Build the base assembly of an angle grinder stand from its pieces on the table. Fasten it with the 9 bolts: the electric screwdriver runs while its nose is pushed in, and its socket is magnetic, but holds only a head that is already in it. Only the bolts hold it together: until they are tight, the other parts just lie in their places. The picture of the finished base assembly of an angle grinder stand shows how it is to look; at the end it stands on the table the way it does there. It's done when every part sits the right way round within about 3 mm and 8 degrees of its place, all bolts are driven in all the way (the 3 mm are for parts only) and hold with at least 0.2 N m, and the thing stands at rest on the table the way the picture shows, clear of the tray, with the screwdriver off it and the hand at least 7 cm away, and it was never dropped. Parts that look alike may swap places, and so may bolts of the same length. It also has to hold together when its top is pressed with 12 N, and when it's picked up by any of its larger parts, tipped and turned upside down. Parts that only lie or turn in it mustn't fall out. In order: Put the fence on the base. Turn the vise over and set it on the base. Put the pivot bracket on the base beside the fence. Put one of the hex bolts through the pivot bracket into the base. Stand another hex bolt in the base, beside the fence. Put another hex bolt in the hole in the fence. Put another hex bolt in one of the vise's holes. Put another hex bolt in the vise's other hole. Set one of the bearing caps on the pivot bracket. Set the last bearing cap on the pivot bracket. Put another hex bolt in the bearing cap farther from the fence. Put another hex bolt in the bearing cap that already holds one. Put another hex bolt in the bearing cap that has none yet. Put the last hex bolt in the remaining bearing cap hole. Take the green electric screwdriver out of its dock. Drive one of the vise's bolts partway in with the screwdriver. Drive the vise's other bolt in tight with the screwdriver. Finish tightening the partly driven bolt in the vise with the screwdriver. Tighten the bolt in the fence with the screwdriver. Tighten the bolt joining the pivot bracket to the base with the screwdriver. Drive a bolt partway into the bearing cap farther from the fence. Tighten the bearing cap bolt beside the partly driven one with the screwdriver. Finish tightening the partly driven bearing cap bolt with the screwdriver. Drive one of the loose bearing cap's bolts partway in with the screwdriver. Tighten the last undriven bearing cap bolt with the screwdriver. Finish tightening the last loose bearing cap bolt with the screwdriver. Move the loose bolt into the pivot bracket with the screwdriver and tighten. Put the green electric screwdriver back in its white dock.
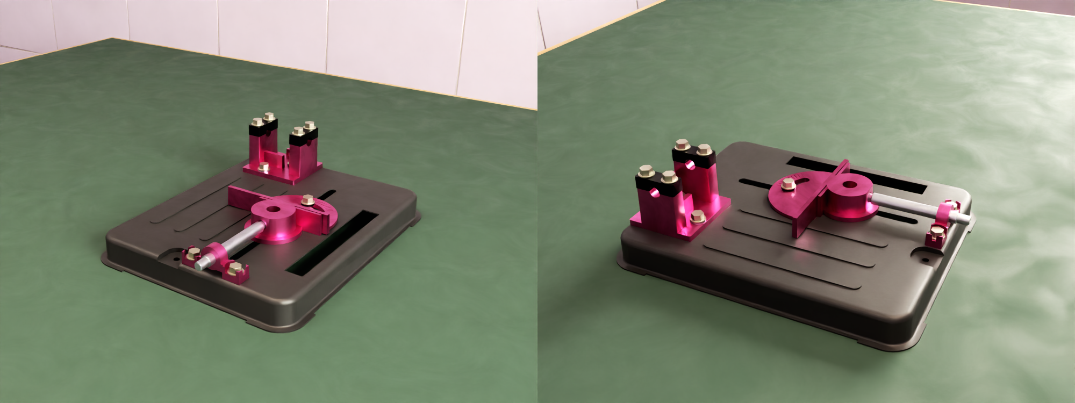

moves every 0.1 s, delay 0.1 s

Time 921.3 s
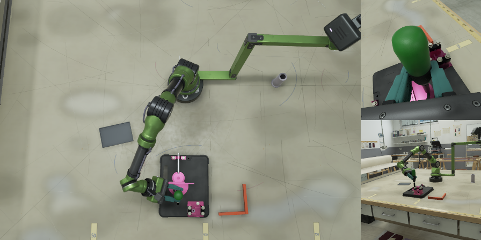C579 R501803230581554478475500403036e484735303

hold
hold
hold
hold
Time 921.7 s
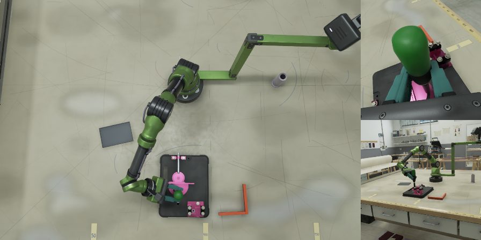C579 R501803230581554478475500403036e484735303

hold
R499506501
R499507501
hold
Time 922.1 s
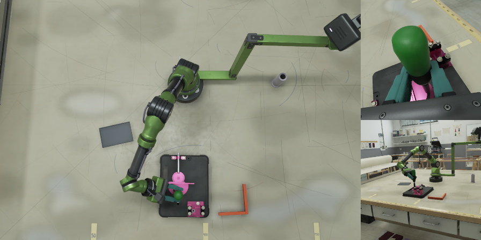C579 R501804230581554478474500403036e484735303

R498506501
R498506501
R498507501
hold
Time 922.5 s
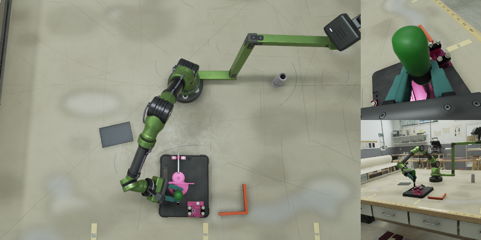C579 R501804230581554478474500403036e484735303

R499507501
hold
hold
hold
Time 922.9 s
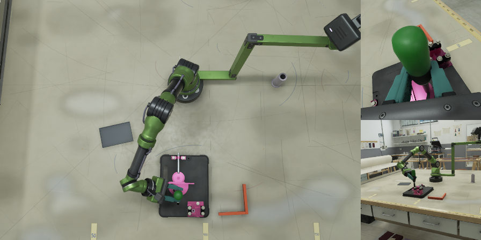C579 R501804230581554478474500403036e484735303

R499506501
hold
hold
hold
hold
R499507501
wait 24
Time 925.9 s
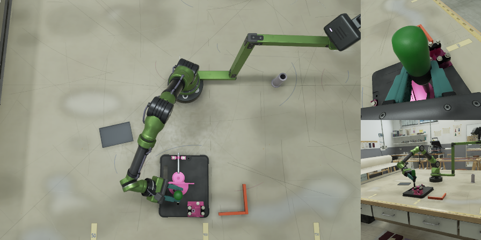C579 R501804230581554478474500403036e484735303

hold
hold
hold
hold
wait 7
